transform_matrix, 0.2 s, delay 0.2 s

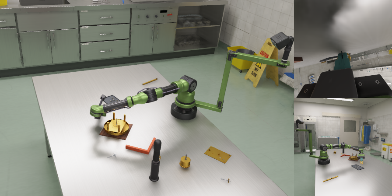R 260 -470 21, -78 -30 -55, 30 -95 9, 1. Camera 1715 333 1079, -82 -28 -50, -36 93 7
matrix: 0.548 0.304 -0.779 0.260 0.098 -0.948 -0.301 -0.470 -0.830 0.089 -0.550 0.021; gripper: 0.001

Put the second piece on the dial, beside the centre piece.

matrix: 0.548 0.304 -0.779 0.262 0.098 -0.948 -0.301 -0.469 -0.831 0.088 -0.550 0.037; gripper: 0.000
